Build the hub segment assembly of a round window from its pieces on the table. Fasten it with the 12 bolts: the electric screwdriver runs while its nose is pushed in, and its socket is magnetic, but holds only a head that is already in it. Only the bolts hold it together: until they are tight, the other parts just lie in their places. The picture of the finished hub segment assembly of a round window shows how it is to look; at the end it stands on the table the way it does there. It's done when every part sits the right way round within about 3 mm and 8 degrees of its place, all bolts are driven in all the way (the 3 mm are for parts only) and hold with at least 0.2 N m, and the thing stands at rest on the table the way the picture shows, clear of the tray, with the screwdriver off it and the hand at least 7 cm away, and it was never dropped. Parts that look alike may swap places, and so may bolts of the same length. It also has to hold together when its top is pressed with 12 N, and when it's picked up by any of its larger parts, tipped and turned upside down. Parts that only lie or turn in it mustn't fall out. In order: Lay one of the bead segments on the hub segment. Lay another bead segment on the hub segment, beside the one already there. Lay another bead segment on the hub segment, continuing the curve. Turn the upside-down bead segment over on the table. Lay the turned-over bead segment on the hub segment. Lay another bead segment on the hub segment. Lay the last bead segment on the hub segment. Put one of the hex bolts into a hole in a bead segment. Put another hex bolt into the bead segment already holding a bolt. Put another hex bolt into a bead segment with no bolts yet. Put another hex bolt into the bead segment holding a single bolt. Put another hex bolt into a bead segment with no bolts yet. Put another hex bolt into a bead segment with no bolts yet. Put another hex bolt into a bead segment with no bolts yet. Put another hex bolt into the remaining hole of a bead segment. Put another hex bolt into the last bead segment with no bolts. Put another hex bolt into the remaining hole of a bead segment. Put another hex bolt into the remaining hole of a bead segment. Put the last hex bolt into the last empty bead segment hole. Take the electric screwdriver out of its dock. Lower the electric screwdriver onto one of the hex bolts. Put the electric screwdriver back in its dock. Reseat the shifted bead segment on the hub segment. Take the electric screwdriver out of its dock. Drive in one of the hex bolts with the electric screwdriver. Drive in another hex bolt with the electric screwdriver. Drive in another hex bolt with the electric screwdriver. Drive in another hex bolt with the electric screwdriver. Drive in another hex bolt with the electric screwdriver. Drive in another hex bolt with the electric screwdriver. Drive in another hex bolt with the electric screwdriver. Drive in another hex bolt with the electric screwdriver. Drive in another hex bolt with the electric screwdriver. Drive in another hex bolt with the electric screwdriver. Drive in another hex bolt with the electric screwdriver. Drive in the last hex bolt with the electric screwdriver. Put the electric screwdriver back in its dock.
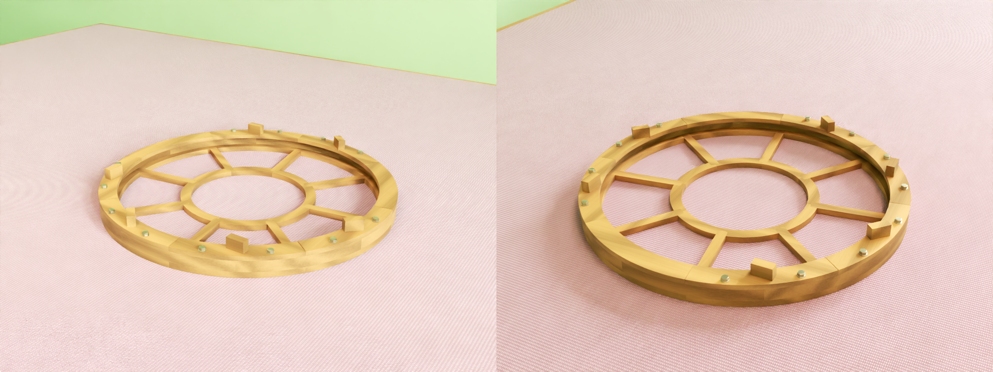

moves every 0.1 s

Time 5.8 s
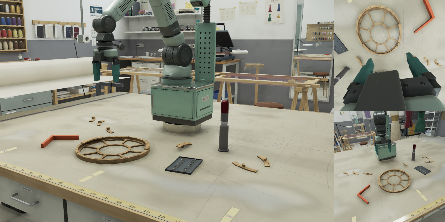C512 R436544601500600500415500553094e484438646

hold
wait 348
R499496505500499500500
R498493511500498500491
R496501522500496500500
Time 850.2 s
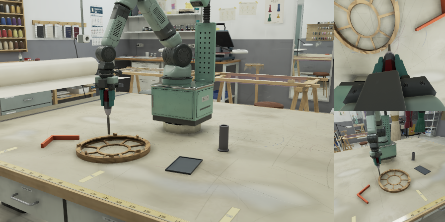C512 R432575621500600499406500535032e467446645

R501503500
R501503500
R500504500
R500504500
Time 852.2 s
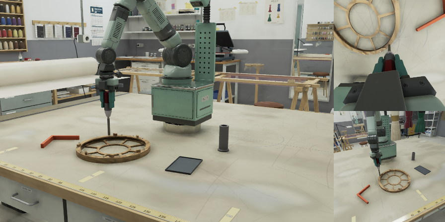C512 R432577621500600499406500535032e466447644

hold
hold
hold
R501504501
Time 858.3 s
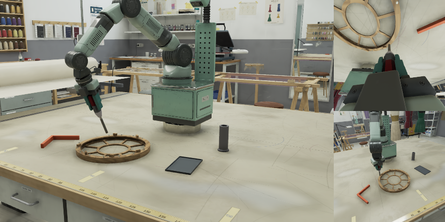C512 R422574608524593529408512537032e456465626

R480486476490500508500
R479491474489500509500
R479494474489500509500
R480495473489500509500
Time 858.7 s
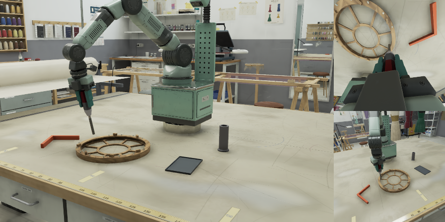C512 R413570597512598515407506536032e457463628

R481498475490500508500
R483502478491500508500
R487506485493500506500
R493508491495500503500
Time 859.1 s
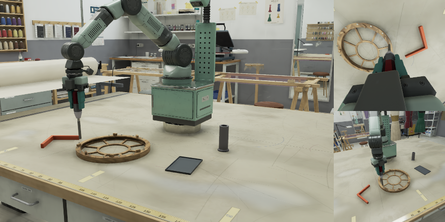C512 R406571588501600502406500535032e457464628

R497506496
R499502499499500501500
hold
hold
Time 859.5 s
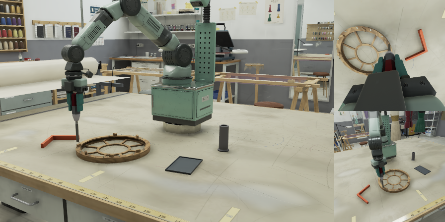C512 R405573587499600499406500535032e456464628

hold
hold
hold
hold
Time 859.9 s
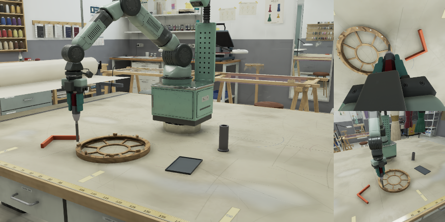C512 R405573587499600499406500535032e456464628

hold
hold
hold
hold
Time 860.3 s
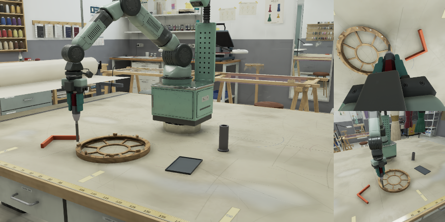C512 R405573587499600499406500535032e456464628

hold
hold
hold
hold
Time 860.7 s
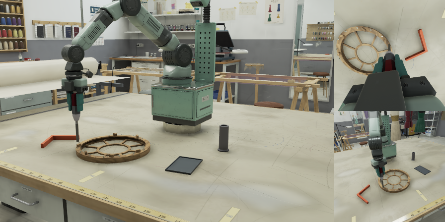C512 R405573587499600499406500535032e456464628

hold
hold
hold
hold
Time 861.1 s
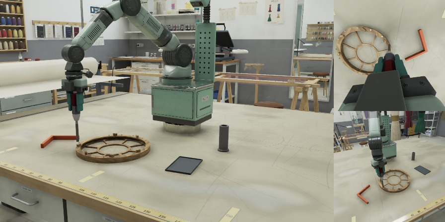C512 R405573587499600499406500535032e456464628

hold
hold
hold
hold
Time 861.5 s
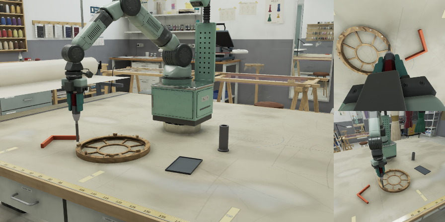C512 R405573587499600499406500535032e456464628

hold
hold
hold
hold
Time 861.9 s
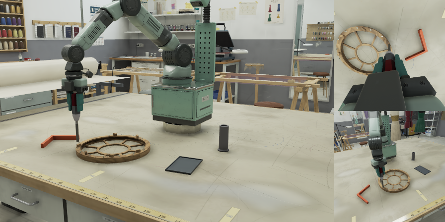C512 R405573587499600499406500535032e456464628

hold
hold
hold
hold
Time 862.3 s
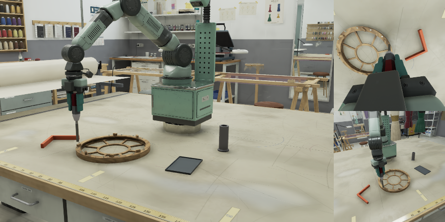C512 R405573587499600499406500535032e456464628

hold
hold
hold
hold
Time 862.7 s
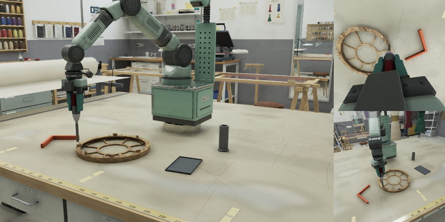C512 R405573587499600499406500535032e456464628

hold
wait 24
R501500502
R501500504
R502500505
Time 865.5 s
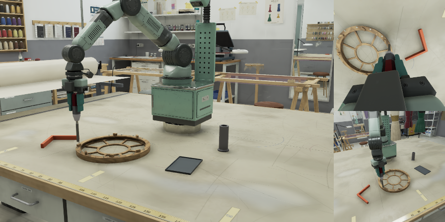C512 R405573588499600499406500535032e456464628

R501501505
hold
R500501501
R501501500
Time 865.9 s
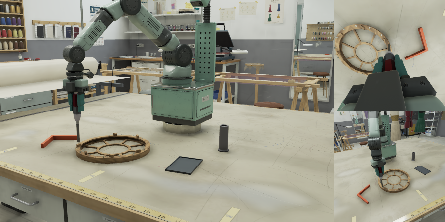C512 R406574589499600499406500535032e456464629

R501501500
R500501500
hold
hold
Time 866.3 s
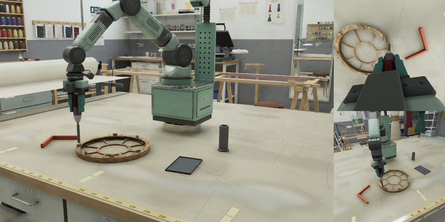C512 R406575589499600500406500535032e456464629

R500500500
hold
R501500500
R501500500
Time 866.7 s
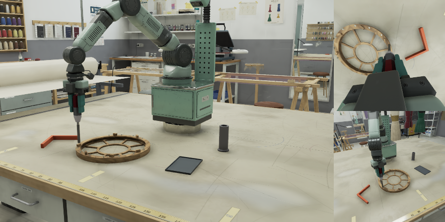C512 R406575589499600499406500535032e456464629

R500501500
hold
R500501500
hold
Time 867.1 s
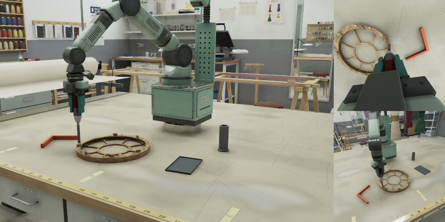C512 R406575589500600499406500535032e455464628

R501502500
R501503500
hold
R501503500
